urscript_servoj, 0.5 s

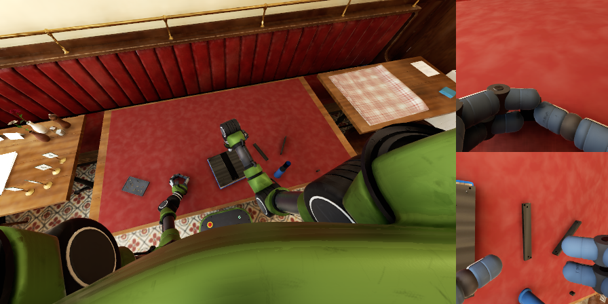R joints -15 5 100 0 -104 79, 518 -195 958, 29 -58 -76, 33 -69 65, 47, tips 0 -32 130, 12 31 131, -12 32 131. L joints 20 -13 61 94 -53 -33, 468 228 780, 95 6 -32, 0 -98 -19, 1, tips 0 10 128, 12 -3 129, -12 -13 131. Torso joints 752. Base. Camera 93 -14 1737, 43 -10 -90, -23 -97 0
servoj([-0.2627, 0.0835, 1.7464, -0.0049, -1.8220, 1.3785]) # right
rq_move(160) # right
set_thumb([0.000, -0.032, 0.130]) # right
set_index([0.012, 0.031, 0.131]) # right
set_middle([-0.012, 0.032, 0.131]) # right
servoj([0.3431, -0.2189, 1.0618, 1.6347, -0.9189, -0.5811]) # left
rq_move(252) # left
set_thumb([0.000, 0.010, 0.128]) # left
set_index([0.012, -0.003, 0.129]) # left
set_middle([-0.012, -0.013, 0.131]) # left
set_torso([0.752])
set_base([0.000, 0.000, 0.0000])

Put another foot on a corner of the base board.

set_middle([-0.012, 0.031, 0.131]) # right
servoj([0.3543, -0.1760, 0.9396, 1.7418, -0.9529, -0.7577]) # left
rq_move(255) # left
set_thumb([0.000, 0.008, 0.126]) # left
set_middle([-0.012, -0.008, 0.128]) # left
set_base([0.000, 0.000, -0.0003])
